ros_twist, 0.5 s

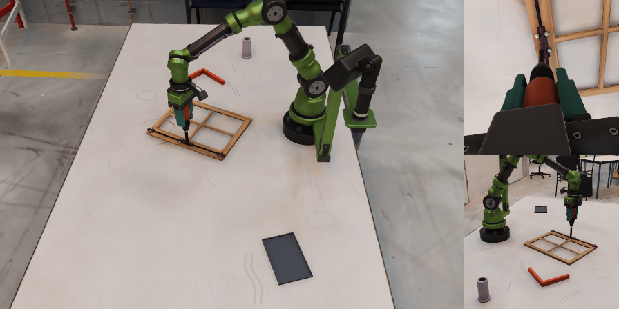R 422 108 130, -1 1 -100, -42 -91 0, 38. Camera 219 1229 1043, 3 -72 -69, -100 -4 -1

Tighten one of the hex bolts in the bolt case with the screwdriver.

twist: {linear: {x: 0.000, y: 0.000, z: -0.006}, angular: {x: 0.00, y: 0.00, z: 0.00}}
gripper: {position: 0.000}
